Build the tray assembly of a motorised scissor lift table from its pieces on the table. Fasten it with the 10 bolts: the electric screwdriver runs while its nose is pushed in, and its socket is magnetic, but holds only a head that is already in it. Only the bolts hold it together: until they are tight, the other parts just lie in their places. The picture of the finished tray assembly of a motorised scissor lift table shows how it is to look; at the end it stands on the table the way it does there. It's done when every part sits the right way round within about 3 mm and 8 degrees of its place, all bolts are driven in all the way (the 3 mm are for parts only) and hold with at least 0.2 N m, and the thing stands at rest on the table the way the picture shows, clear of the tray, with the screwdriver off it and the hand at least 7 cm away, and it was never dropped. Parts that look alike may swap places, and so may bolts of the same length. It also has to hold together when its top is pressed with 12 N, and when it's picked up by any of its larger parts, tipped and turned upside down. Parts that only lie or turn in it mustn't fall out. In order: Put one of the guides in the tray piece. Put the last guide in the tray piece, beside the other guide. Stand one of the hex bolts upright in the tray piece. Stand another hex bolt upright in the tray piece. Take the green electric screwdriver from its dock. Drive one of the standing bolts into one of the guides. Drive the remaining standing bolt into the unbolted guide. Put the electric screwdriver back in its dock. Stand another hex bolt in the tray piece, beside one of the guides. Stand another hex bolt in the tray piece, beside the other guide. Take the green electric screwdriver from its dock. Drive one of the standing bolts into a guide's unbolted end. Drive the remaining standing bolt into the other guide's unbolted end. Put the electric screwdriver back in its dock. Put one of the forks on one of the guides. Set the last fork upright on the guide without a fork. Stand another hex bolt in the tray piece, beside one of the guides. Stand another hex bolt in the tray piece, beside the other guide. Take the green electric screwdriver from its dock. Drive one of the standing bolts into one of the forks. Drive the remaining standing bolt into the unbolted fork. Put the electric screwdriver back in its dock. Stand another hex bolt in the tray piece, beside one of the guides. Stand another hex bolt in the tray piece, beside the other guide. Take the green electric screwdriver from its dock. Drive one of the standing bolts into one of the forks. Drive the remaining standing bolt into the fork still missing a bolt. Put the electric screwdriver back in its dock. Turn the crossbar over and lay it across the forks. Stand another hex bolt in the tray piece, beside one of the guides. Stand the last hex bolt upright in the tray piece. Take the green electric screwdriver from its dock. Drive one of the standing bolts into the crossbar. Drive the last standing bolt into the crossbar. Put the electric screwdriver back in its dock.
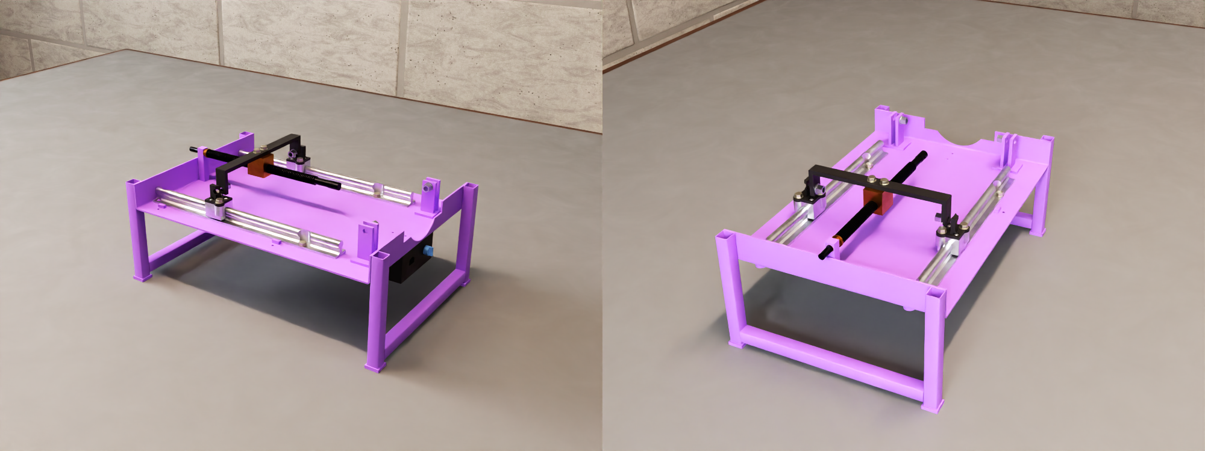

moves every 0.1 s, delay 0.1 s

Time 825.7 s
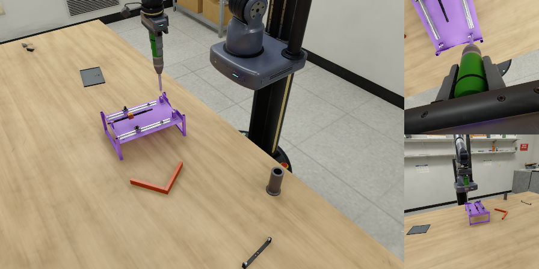C543 R465639505501600500451500587037e523529538

hold
hold
hold
hold
hold
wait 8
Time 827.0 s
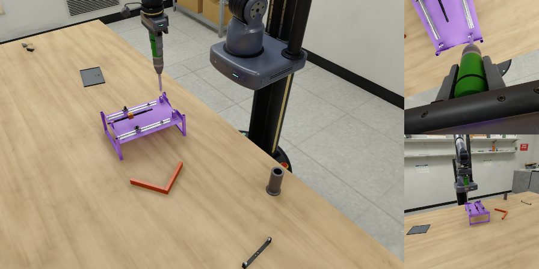C543 R465639505501600500451500587037e523529538

hold
hold
hold
hold
hold
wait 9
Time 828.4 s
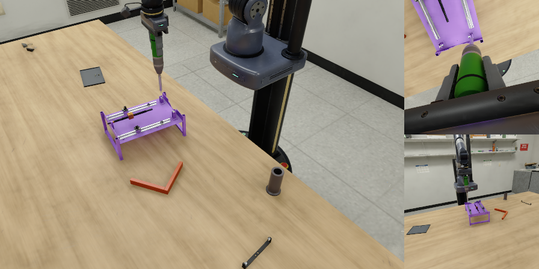C543 R465639505501600500451500587037e523529538

hold
hold
hold
hold
hold
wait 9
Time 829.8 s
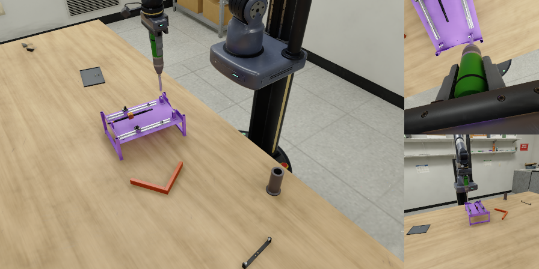C543 R465639505501600500451500587037e523529538

R498498499
R495499498
R487500493
R478501487
R468502482
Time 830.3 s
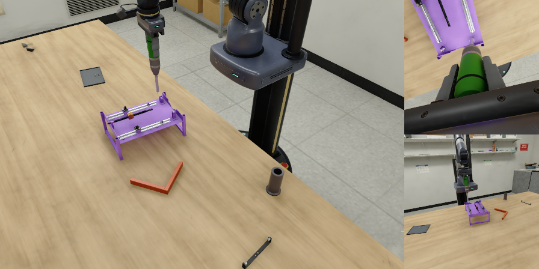C543 R459640502502600500451500587037e518531535

R461503478
R457504476
R458504476
R466505481
R477506487
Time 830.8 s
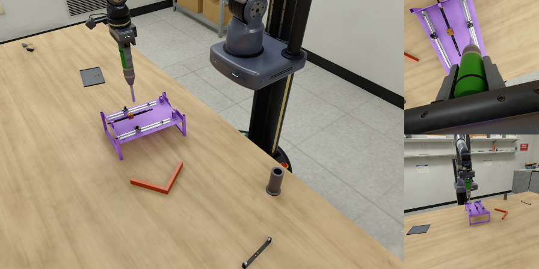C543 R437643490502600501451500587037e500541525

R489505494
R497503498
hold
R501499501
hold
